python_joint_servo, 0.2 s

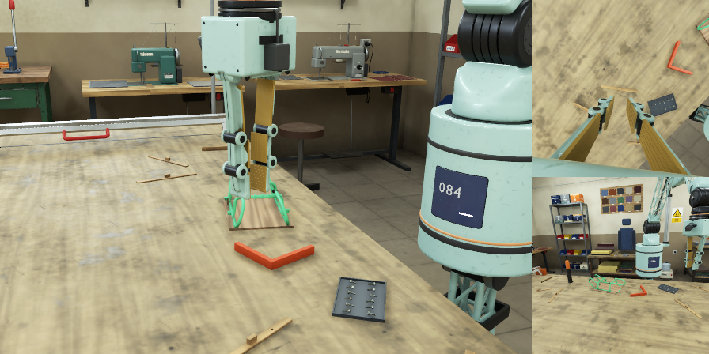R joints 4 33 117 0 30 78, 696 -48 293, -1 0 -100, -99 -14 1, 32. Torso joints 230. Base. Camera 1216 564 547, -64 -71 -30, -74 67 1
arm.servo_j([0.076, 0.581, 2.037, 0.000, 0.522, 1.357])
arm.gripper.move(0.032)
torso.move(0.230)
base.move(0.000, 0.000, 0.000)

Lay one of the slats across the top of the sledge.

arm.servo_j([0.076, 0.575, 2.035, 0.000, 0.530, 1.357])
torso.move(0.211)
